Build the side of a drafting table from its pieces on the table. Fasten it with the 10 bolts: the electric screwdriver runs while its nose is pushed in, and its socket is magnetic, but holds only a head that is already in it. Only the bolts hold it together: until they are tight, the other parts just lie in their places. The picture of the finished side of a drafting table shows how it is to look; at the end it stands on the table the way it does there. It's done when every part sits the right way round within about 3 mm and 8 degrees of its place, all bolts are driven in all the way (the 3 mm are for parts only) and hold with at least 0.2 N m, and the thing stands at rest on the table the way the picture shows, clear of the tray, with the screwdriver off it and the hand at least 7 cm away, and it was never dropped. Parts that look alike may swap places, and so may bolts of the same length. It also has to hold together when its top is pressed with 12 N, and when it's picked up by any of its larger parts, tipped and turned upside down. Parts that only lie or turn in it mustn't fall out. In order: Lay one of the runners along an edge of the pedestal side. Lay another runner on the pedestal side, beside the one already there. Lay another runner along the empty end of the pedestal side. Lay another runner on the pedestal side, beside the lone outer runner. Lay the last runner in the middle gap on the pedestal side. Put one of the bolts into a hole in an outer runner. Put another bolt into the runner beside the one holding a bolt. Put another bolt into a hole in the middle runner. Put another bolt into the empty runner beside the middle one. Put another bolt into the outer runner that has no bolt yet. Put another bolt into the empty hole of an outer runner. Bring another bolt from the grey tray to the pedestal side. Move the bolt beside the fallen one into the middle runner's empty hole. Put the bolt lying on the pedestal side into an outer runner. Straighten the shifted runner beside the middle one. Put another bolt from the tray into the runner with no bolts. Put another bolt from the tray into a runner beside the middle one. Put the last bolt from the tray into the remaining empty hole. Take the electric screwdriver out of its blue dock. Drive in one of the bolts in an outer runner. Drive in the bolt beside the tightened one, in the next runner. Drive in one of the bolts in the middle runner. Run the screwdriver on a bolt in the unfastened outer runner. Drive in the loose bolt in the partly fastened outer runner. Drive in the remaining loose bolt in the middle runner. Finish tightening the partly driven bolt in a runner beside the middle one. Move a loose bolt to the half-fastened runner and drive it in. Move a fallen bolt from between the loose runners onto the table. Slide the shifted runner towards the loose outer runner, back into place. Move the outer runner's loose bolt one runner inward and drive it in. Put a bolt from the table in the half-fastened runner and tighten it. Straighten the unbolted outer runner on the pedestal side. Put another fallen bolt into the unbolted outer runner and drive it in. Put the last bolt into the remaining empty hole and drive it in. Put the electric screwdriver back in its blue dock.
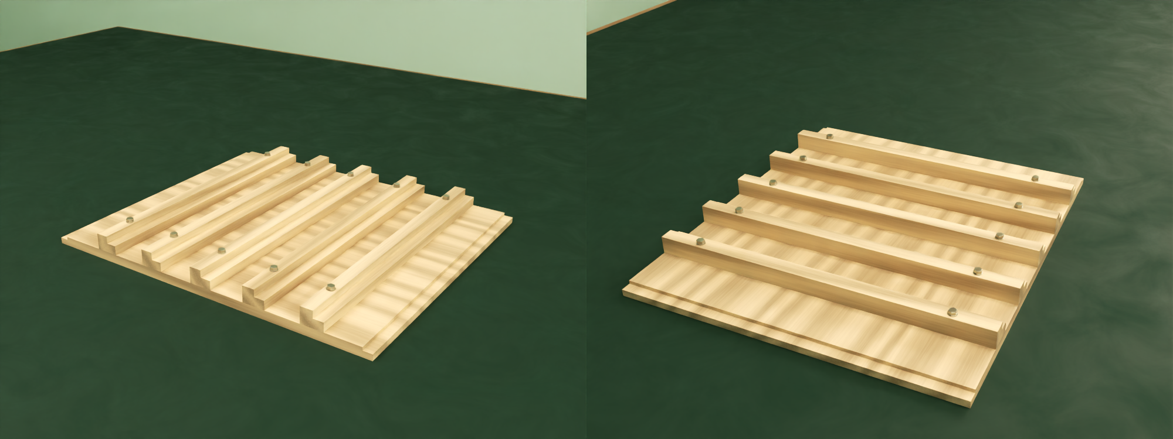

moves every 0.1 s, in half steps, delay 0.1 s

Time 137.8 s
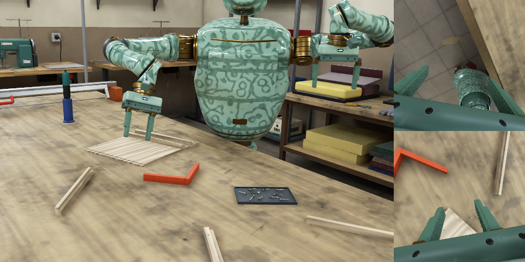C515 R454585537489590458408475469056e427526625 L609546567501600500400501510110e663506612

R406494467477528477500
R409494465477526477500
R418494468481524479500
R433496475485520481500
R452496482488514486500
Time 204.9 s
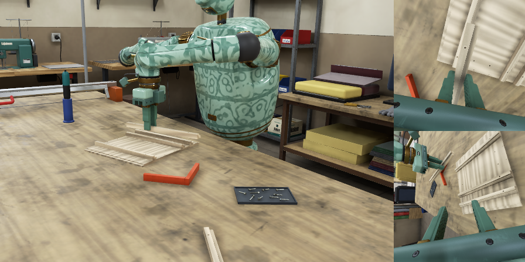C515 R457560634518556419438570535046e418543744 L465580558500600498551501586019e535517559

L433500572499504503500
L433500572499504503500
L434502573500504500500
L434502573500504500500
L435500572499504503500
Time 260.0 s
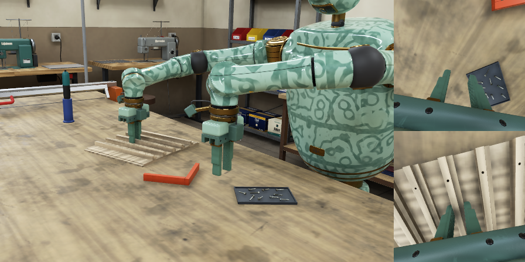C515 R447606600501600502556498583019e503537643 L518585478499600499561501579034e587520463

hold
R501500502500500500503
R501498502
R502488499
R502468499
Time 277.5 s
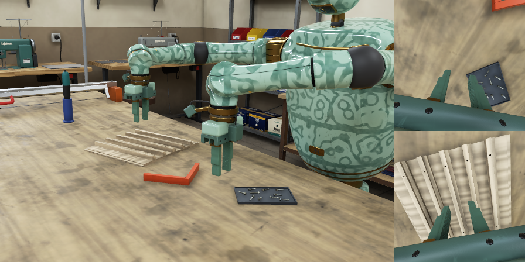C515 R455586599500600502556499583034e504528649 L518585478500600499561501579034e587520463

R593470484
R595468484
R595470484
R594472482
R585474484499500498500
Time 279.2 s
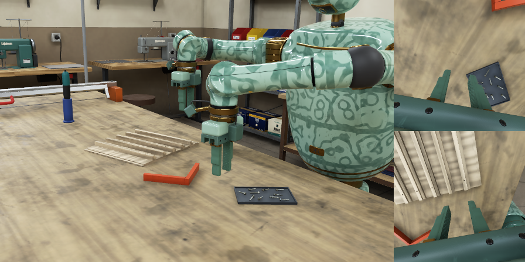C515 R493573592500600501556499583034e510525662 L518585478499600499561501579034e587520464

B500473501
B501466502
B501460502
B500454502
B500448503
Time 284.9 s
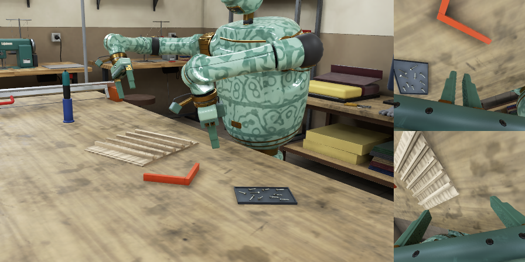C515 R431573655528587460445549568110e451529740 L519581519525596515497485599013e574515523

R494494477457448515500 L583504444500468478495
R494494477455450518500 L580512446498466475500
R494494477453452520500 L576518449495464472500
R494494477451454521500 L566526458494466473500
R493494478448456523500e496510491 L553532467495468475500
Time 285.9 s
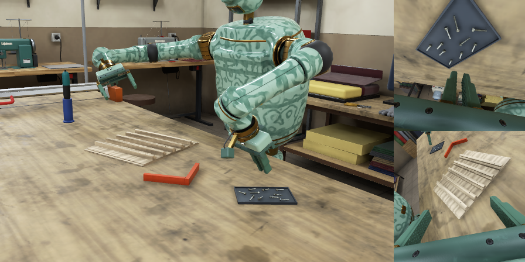C515 R427569641549553430413528460110e449536735 L549591500546584530446500584011e579521522

R497494488465482519500 L500500500
R497496492476488514500
R499498496486492507500
R501498497493496504500
hold
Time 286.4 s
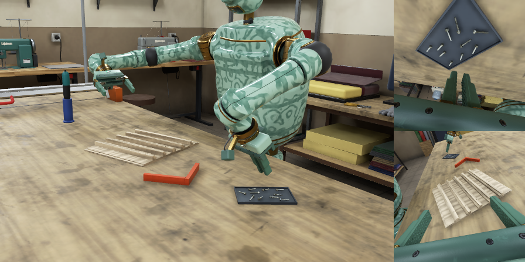C515 R426568638553540425418501442110e448540732 L549592500546584529446500584011e579521522

R501498502
hold
hold
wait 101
L501504502
L500512500
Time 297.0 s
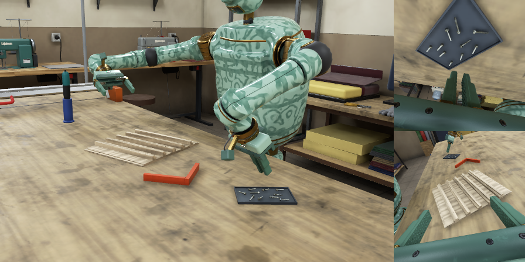C515 R426568638553540425419500442110e448540732 L549592500546584529446500584011e579521522

L500524500
L500536500
L502540499
L502536499
L500526500
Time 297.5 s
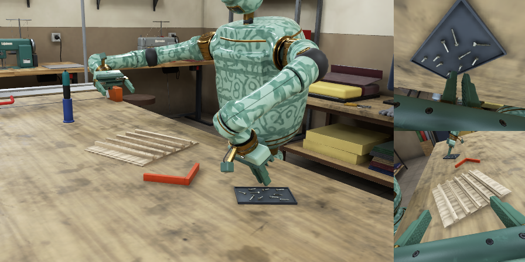C515 R426568638553540425419500442110e448540732 L549600500546584530446500584011e577525522

L500518500
L502510499
L503506501
hold
hold
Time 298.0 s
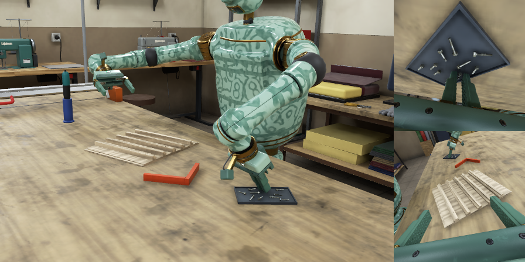C515 R426568638553540425419499442110e448540732 L549604500546584530446500584011e576528522

L500500500500500500489
hold
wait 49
L501498502
L503490501
L501476502501502502500
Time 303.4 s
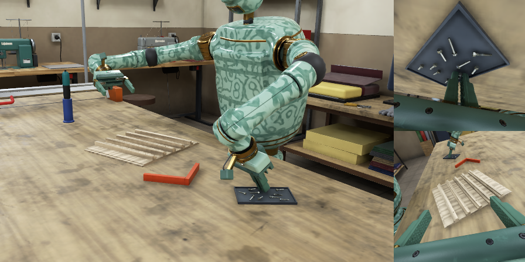C515 R426568638553540425419500442110e448540732 L548603500546584529446500584006e575528522

L499462503502502503500
L492450510506506508500
L483446521509512518500
L471446536515518526500
L460452551520522533500
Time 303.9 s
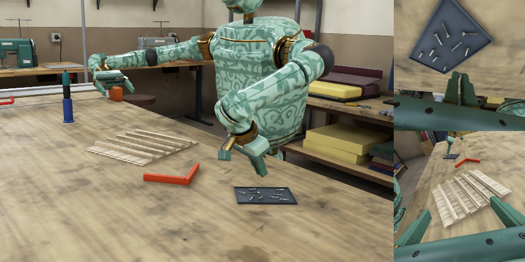C515 R426568638553540425419500442110e448540732 L546592503540587531452491587006e580522522

L448462566520524537500
L439470577519522535500
L436474584515520533500
L434480588513518530500
L434484588512518528500
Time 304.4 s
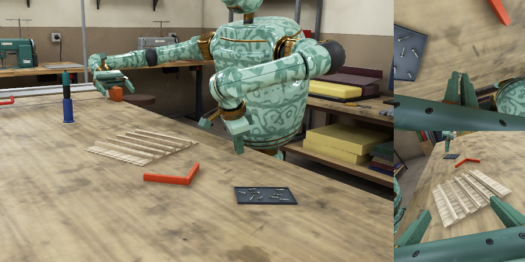C515 R426568638553540425419500442110e448540732 L532584521520591538478467592006e587520521

L434486588511516527500
L435488587508516526500
L434490588508514526500
L432492589508514526500
L432492589508514526500
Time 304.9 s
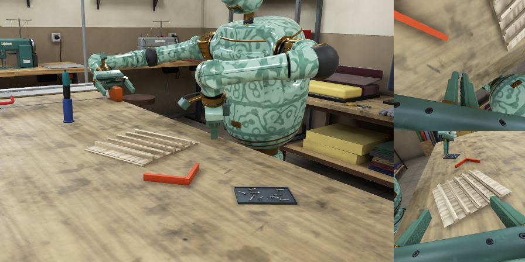C515 R426568638553540425419499442110e448540732 L515581543505590543500457590006e583522521

L432494589507514524500e459510503
L434496588507512524500
L432498589505512525500
L434496588505514525500
L434498588504514524500
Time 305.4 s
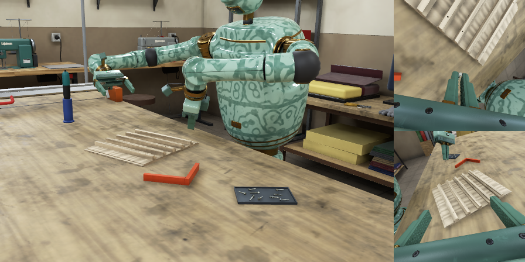C515 R426568638553540425419499442110e448541732 L497580566491588547522456587006e572526523

L435500590502512525500
L432502589502512528500
L434502588502514528500
L433504586503514529500
L434506588503514529500
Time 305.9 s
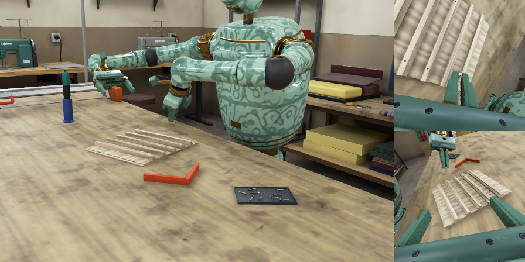C515 R426568638553540425419500442110e448541732 L480580589478584550542462582006e556531528

L434508588502514532500e441522535
L435512587499516534500
L436518584497516538500
L440524579496518544500
L446530567497518545500
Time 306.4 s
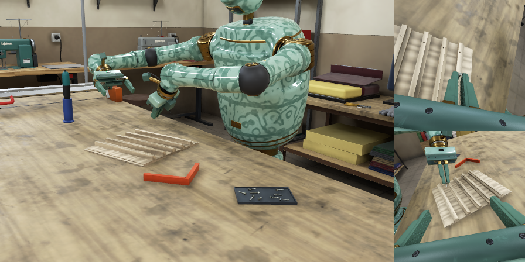C515 R426568638553540425419500442110e448541732 L463584611462575554564478574006e541537537

L460536551497516543500
L473538535496512534500
L486536519497508524500
L494532509
L499524503501502504500
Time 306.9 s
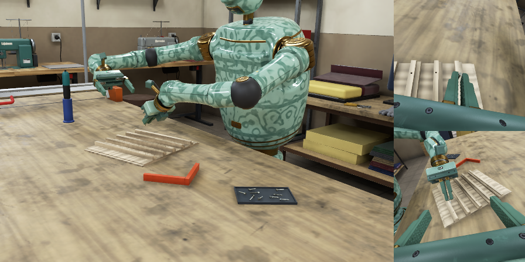C515 R426568638553540425419499442110e448541732 L454593621448563558575501566006e537548544

L501512502
hold
L500500500
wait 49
L499500503
L496500505
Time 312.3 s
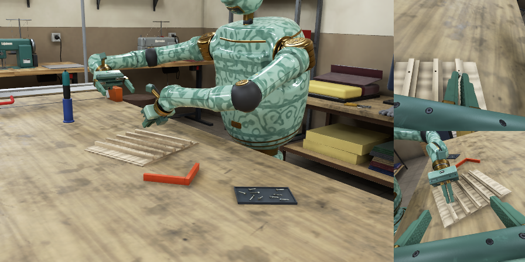C515 R426568638553540425419500442110e448541732 L454596621448562558575502566006e537551545

L494502509
L488504515
L486506519
L487506516
L492504510
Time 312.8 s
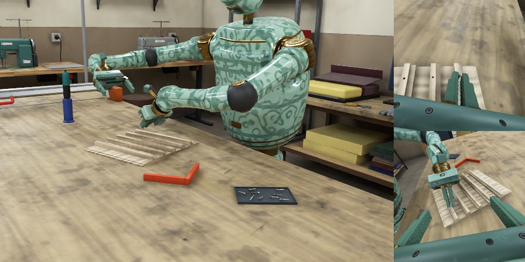C515 R426568638553540425419500442110e448541732 L451597624448562558575502566006e535552548

L497504507
L499504503
L500504500
L502504499
hold
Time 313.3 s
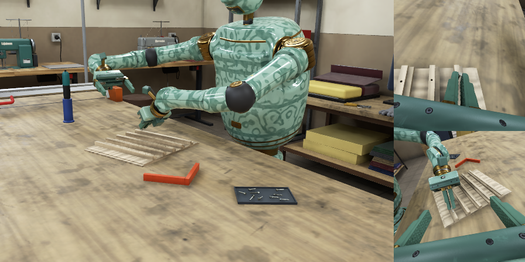C515 R426568638553540425419500442110e448541732 L450598625448562558575502566006e534553549

L502502499
L501502502
hold
L500500500
L502500499
hold
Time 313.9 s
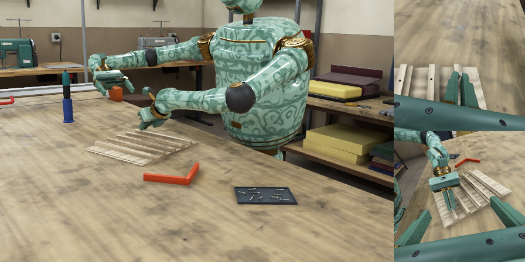C515 R426568638553540425419500442110e448541732 L450599625448562558575502566006e534553550

hold
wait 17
L501502502
L501502502500500500509
hold
L502500499500500500514
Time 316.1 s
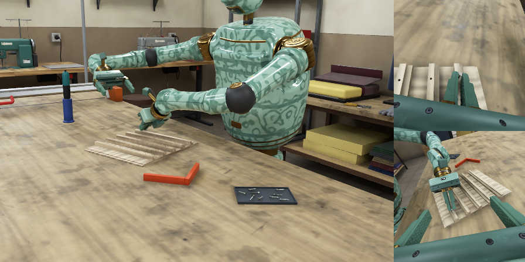C515 R426568638553540425419500442110e448541732 L451600625448562558575502566007e534554550

L502500499500500500504
hold
hold
hold
hold
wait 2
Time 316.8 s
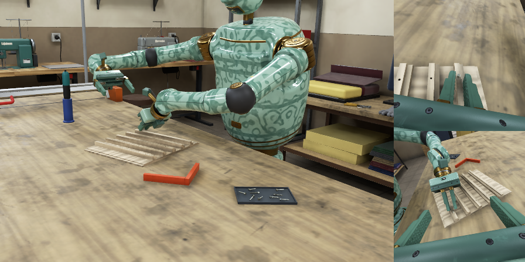C515 R426568638553540425419500442110e448541732 L451600625448562558575502566011e534554550

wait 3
L505494497
L509488492
L517482482499498498500
L523478473501494494500
L533478456508484487500
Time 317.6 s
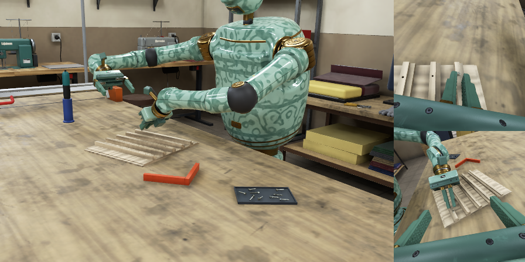C515 R426568638553540425419500442110e448541732 L452598623448563558575502566011e535552547

L541482443514476478500
L553488428518466469500
L559492419523458463500
L563494414524454460500
L563492414523454463500
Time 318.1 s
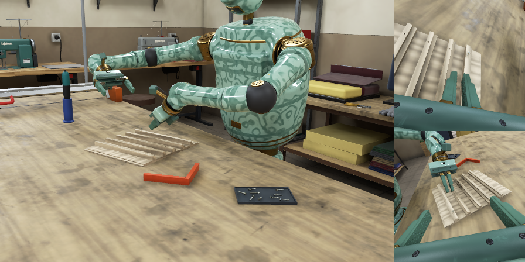C515 R426568638553539425419500442110e448541732 L464594607448567553554478581011e549550536

L561490415522454464500e578482462
L561490415523454466500
L561490415521454467500
L561492415520454469500
L558488415520456469500
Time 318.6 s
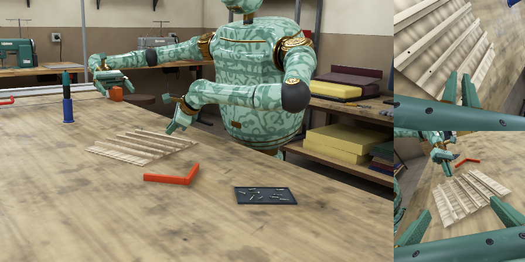C515 R426568638553540425419500442110e448541732 L481591585449573545506451587011e571546526

L558488415522456471500
L558490415520454472500e575470490
L558490415518454473500
L560488417519454475500
L560488417519454475500
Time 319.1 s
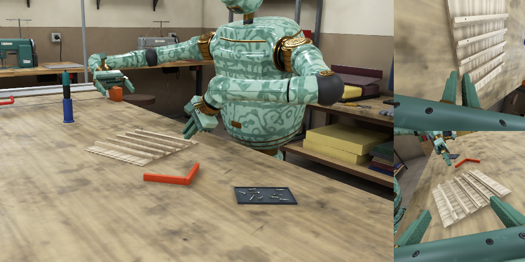C515 R426568638553540425419499442110e448540732 L496588564451578538459441569011e591540523

L560488417519452475500
L560486417520450477500
L560490417520450477500
L561490415519448478500
L560492417519446478500
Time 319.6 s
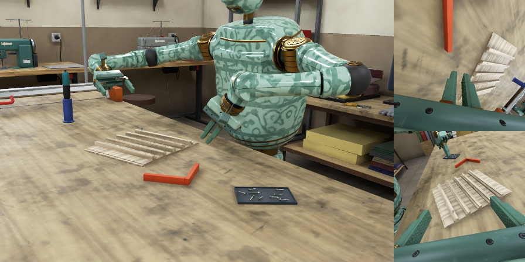C515 R426568638553540425419499442110e448540732 L511584542453582532423444531011e609534525

L558494415522442478500
L557496416522440478500
L556496419522438478500
L554498423521436481500
L552500427520436484500
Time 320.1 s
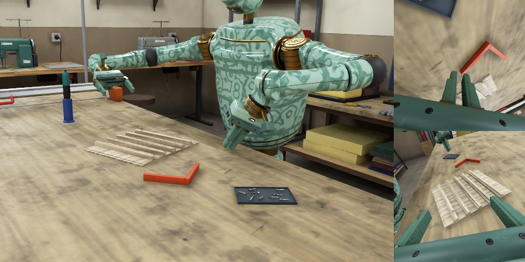C515 R426568638553540425419500442110e448540732 L526582520455586524412460475011e619529528

L546504433520436484500
L541506439520434484500
L535510448520434487500
L530512456521434488500
L525518466519434489500
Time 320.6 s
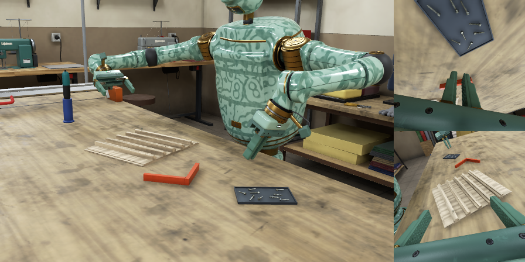C515 R426568638553540425419500442110e448540732 L536583502456589514439482423011e624527530

L520522472518436491500
L514526481516446494500
L509528489512456497500
L507524496508472497500
L503516498503488498500
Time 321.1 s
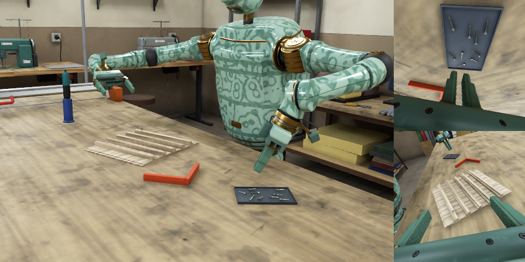C515 R426568638553540425419500442110e448540732 L540589495457590505486499401011e625528531

L502508499500496500500
hold
L501500502500500500500
hold
hold
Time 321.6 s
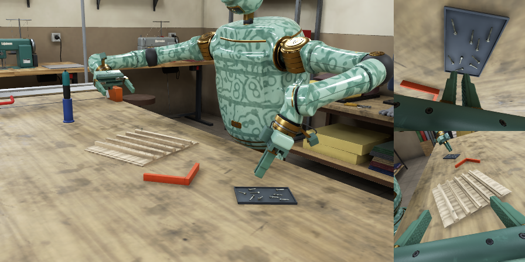C515 R426568638553540425419499442110e448540732 L541592495457590504492501400011e625528531

L500498500
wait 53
L501504502
L500512500
L500524500
L502536499
